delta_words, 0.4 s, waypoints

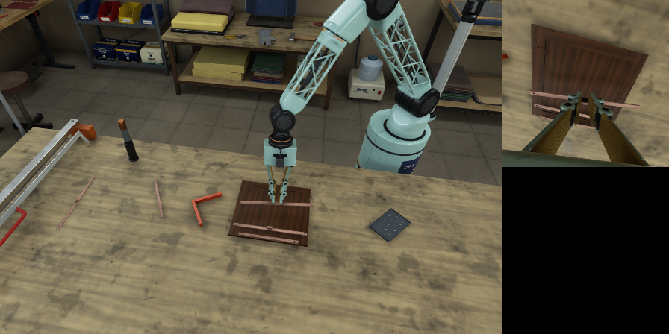R 103 1035 880, -1 97 -26, 100 0 -6, 16. Base. Camera 1120, 0 70 71, 100 0 0

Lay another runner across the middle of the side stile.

R left 12 down 37 away 6 tipnear 7 cw 6 tipleft 1 close 16
